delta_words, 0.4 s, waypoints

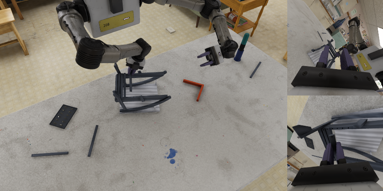R -89 882 912, -38 93 -2, 92 38 4, 11. L 279 752 845, -87 -1 -49, -34 -71 62, 34. Base. Camera 1064, -2 77 64, 100 2 0

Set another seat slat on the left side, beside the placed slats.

R left 2 down 4 near 1 tipaway 0 close 11 L right 0 tipaway 0 B500500500
